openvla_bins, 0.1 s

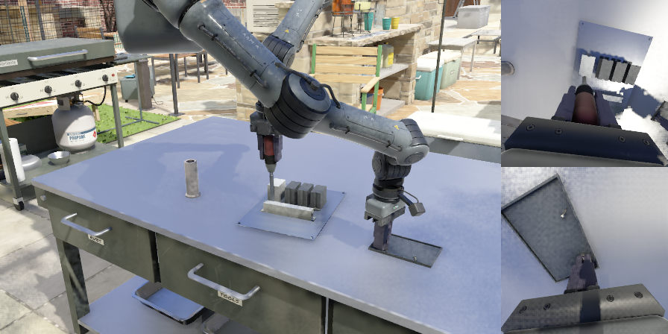R 314 183 1134, 0 92 39, -75 26 -61, 2. L 57 -33 1320, 6 91 42, 90 13 -41, 34. Base. Camera 601, -3 -93 -36

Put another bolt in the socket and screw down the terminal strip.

128 128 128 128 128 128 0 128 128 128 128 128 128 27 128 128 128
